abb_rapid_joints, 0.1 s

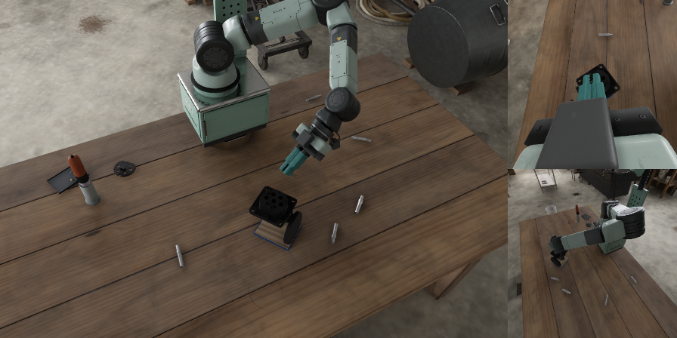R joints -73 66 -74 111 17 45 83, 443 -6 262, 13 -75 -64, -98 -17 0, 5. Camera 1028 -410 1113, -57 29 -77, 44 90 2
MoveAbsJ [-73.3,66.3,-73.6,110.5,16.7,45.3,82.8], vmax, fine, tool0;
g_MoveTo 4.6;

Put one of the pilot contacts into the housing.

MoveAbsJ [-72.8,68.2,-73.5,110.0,16.4,44.8,83.4], vmax, fine, tool0;
g_MoveTo 0.1;
